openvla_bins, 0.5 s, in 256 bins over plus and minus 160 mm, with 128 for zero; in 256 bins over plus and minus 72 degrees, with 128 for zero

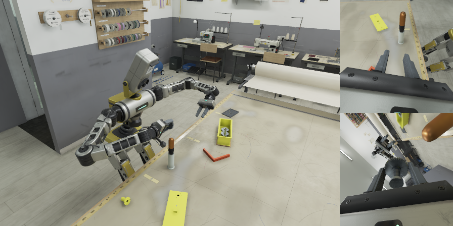R -8 69 1284, 58 -23 78, -43 73 53, 57. L 199 16 1469, -50 79 -34, -71 -15 69, 36. Base. Camera 982, 1 -88 -48

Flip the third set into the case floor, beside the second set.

141 114 144 140 131 123 109 54 127 77 64 158 116 83 128 128 128
